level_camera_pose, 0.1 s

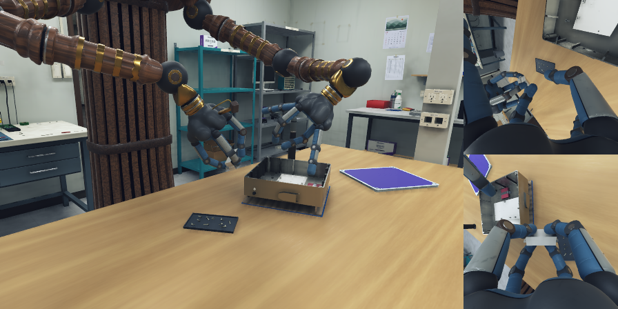R 8 237 878, 57 80 21, -77 60 -20, 29, tips 0 -25 178, 24 -1 178, -1 24 178, -25 1 178. L 156 199 939, -67 73 11, 64 50 58, 28, tips 0 24 179, 146 0 157, 0 -24 179, -146 0 157. Base. Camera 1198, 0 25 97, 100 -1 0
R502559469557580521423560480029t500500500i500500500m500500500r500500500 L539550485433573511564550558028t500500500i500500500m500500500r500500500 B500500500

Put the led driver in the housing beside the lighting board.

R506557472560576525432565466014t499509495i489506495m508490495r513491493 L537547481429569514566559547028
